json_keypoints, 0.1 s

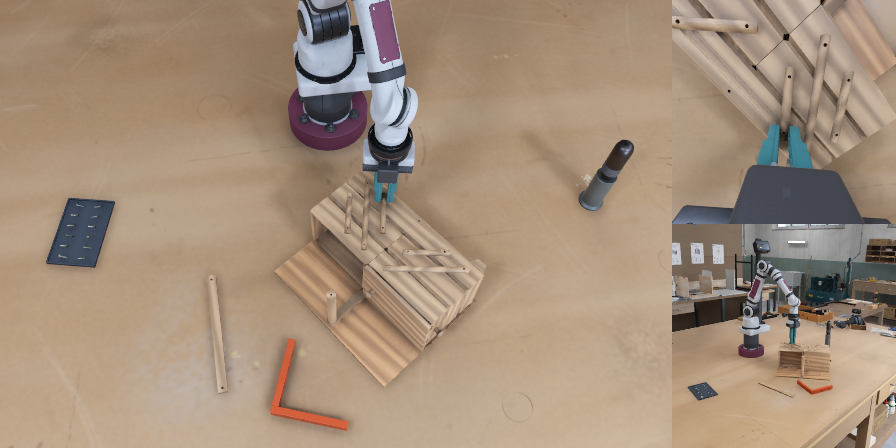R 295 69 139, 0 0 -100, -19 -98 0, 10. Camera 879 -82 1090, -49 5 -87, 13 99 -1
{"arm": {"points": [295.0, 69.0, 259.1, 297.8, 83.4, 139.1, 292.1, 54.1, 139.2]}}

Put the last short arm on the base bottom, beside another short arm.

{"arm": {"points": [294.9, 69.0, 257.1, 297.5, 82.0, 137.1, 292.4, 55.5, 137.2]}}
